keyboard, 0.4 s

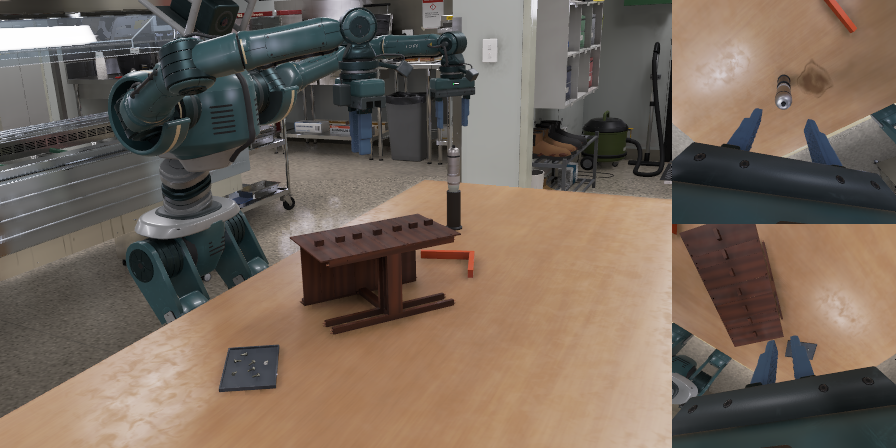R 33 229 1214, -1 100 0, 41 0 -91, 20. L 301 296 1844, 0 100 0, -97 0 -24, 60. Base. Camera 595, -2 29 96, 100 5 0

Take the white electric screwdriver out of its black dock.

L> d2 f23 s2
